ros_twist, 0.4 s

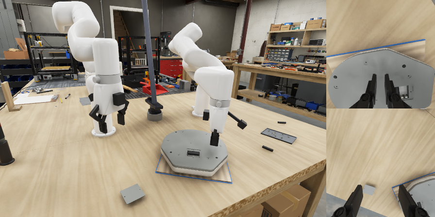R 391 -330 191, 0 0 -100, -50 87 0, 72. L 498 57 94, 0 0 -100, 69 -72 0, 17. Camera 979 -419 456, -84 41 -34, 43 90 2

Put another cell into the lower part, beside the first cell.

right_twist: {linear: {x: 0.000, y: 0.000, z: 0.000}, angular: {x: 0.00, y: 0.00, z: 0.00}}
right_gripper: {position: 0.072}
left_twist: {linear: {x: 0.042, y: 0.213, z: -0.011}, angular: {x: -0.01, y: 0.00, z: -0.40}}
left_gripper: {position: 0.028}
